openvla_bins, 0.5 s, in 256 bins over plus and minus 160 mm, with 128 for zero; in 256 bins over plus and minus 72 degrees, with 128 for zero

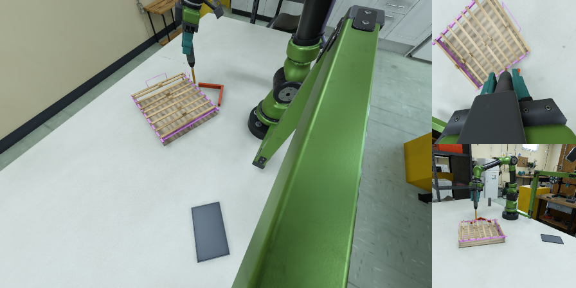R -111 -361 537, -29 50 82, -17 -87 47, 34. Camera 528, 0 -47 -88

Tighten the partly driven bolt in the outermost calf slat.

127 123 122 128 128 128 0
